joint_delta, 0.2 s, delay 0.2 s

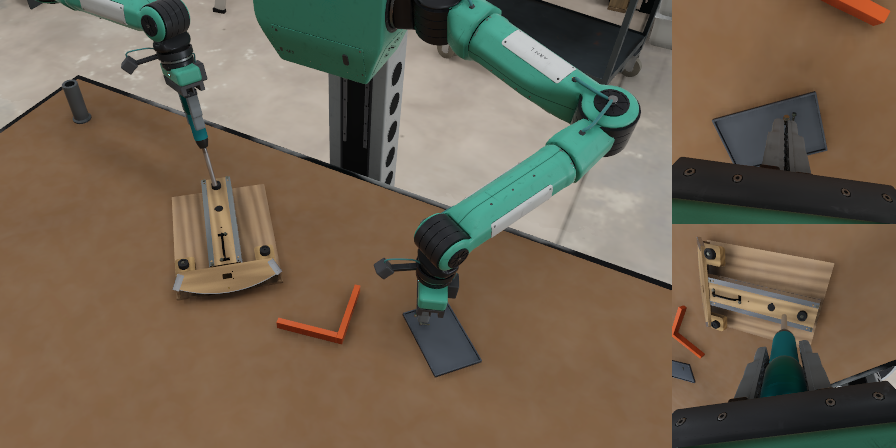R joints 92 49 -86 133 -92 78 -65, 437 -122 232, 14 25 -96, -48 -83 -28, 34. L joints 71 70 -86 99 -96 77 -39, 545 448 63, 0 -5 -100, -93 -38 2, 2. Torso joints 601. Base. Camera 1224 630 1034, -60 -33 -73, -47 88 0

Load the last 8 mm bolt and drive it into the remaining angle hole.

R536336505377540547540467 L466467558452712467329502 T501
